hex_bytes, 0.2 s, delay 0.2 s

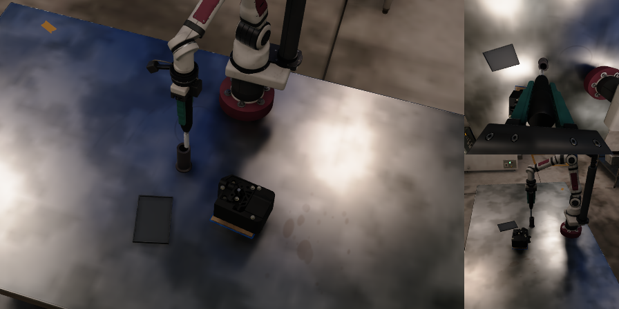R -51 1328 1123, 2 100 -1, 37 0 93, 32. Camera 1568, 4 80 60, 100 -5 0

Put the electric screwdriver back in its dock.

82280A92D800800800FC8
